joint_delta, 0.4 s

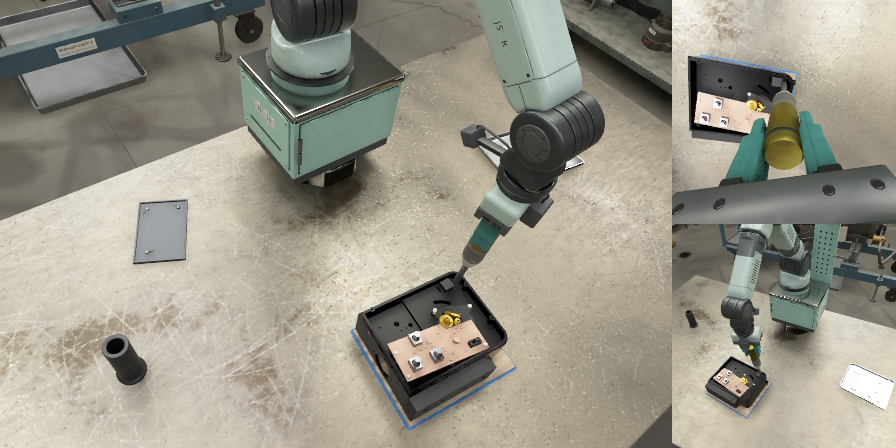R joints 6 32 7 103 1 51 -15, 459 -16 250, -9 7 -99, -25 96 9, 34. Camera 662 -489 829, -46 40 -80, 57 82 8

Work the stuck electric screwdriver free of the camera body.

R501501501496500503497466
